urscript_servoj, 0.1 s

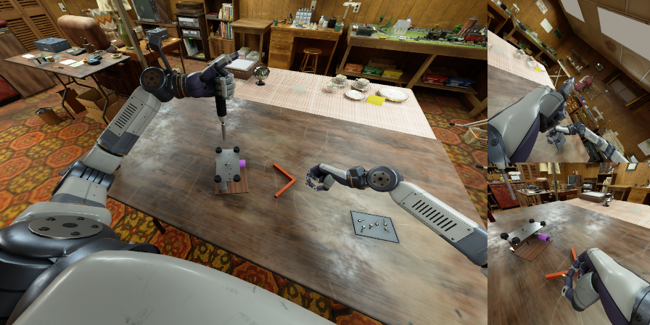R joints 57 45 -74 94 98 -40 10, 529 -64 121, -34 50 -79, 83 56 0, 0, tips 19 41 106, 19 54 108, 7 45 63, -10 43 56, -22 42 51. L joints 32 54 -11 102 130 -56 35, 517 208 446, -27 -96 -2, -96 27 -3, 0, tips 66 -95 79, 22 -35 64, 5 -33 66, -11 -32 66, -28 -42 73. Torso joints 703. Base. Head 22 49. Camera 123 29 651, 60 24 -76, 37 -93 0
servoj([1.0020, 0.7835, -1.2987, 1.6427, 1.7164, -0.7015, 0.1683]) # right
rq_move(255) # right
set_thumb([0.019, 0.041, 0.106]) # right
set_index([0.019, 0.054, 0.108]) # right
set_middle([0.007, 0.045, 0.063]) # right
set_ring([-0.010, 0.043, 0.056]) # right
set_little([-0.022, 0.042, 0.051]) # right
servoj([0.5634, 0.9450, -0.1886, 1.7878, 2.2692, -0.9707, 0.6023]) # left
rq_move(255) # left
set_thumb([0.066, -0.095, 0.079]) # left
set_index([0.022, -0.035, 0.064]) # left
set_middle([0.005, -0.033, 0.066]) # left
set_ring([-0.011, -0.032, 0.066]) # left
set_little([-0.028, -0.042, 0.073]) # left
set_torso([0.703])
set_base([0.000, 0.000, 0.0000])
set_head([0.3839, 0.8618])

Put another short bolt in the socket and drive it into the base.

servoj([0.9369, 0.7632, -1.2216, 1.5917, 1.8816, -0.7014, 0.1101]) # right
set_thumb([0.021, 0.056, 0.096]) # right
set_index([0.023, 0.038, 0.096]) # right
set_little([-0.021, 0.042, 0.051]) # right
servoj([0.6048, 0.9087, -0.2675, 1.8482, 2.1842, -0.8843, 0.6654]) # left
set_thumb([0.064, -0.096, 0.080]) # left
set_index([0.022, -0.039, 0.059]) # left
set_middle([0.005, -0.038, 0.061]) # left
set_ring([-0.011, -0.035, 0.061]) # left
set_little([-0.028, -0.041, 0.072]) # left
set_base([0.000, 0.000, 0.0001])
set_head([0.3820, 0.8622])
